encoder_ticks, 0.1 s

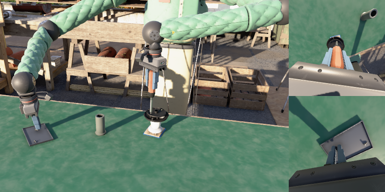R joints 46 51 -57 77 73 -81 -98, 815 -493 26, -6 12 -99, 90 44 0, 7. L joints 87 28 -99 103 84 -80 37, 729 -13 237, 0 0 -100, -63 -77 0, 29. Torso joints 788. Base. Camera 1753 144 668, -89 -16 -42, -19 98 3
2572,2634,1396,2920,2879,1126,935,7,3035,2361,917,3223,3006,1141,2471,29,788,0,0,2048

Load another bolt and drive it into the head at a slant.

2572,2634,1396,2921,2879,1126,935,9,3033,2360,916,3222,3003,1143,2471,0,788,0,0,2048
